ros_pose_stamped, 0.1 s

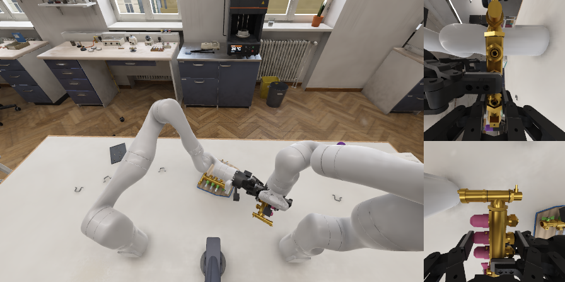R 189 -215 174, 1 0 -100, 49 87 1, 69. L 234 -218 164, -50 -87 -1, 0 0 -100, 23. Camera -80 2 826, 68 2 -73, 3 -100 0
right_pose: {position: {x: 0.1893, y: -0.2152, z: 0.1735}, orientation: {x: 0.252, y: 0.968, z: 0.002, w: 0.006}}
right_gripper: {position: 0.0691}
left_pose: {position: {x: 0.2335, y: -0.2178, z: 0.1636}, orientation: {x: -0.182, y: -0.685, z: 0.682, w: 0.180}}
left_gripper: {position: 0.0231}

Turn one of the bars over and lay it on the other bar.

right_pose: {position: {x: 0.1892, y: -0.2155, z: 0.1735}, orientation: {x: 0.252, y: 0.968, z: 0.002, w: 0.006}}
right_gripper: {position: 0.0592}
left_pose: {position: {x: 0.2334, y: -0.2179, z: 0.1646}, orientation: {x: -0.179, y: -0.684, z: 0.683, w: 0.183}}
left_gripper: {position: 0.0000}
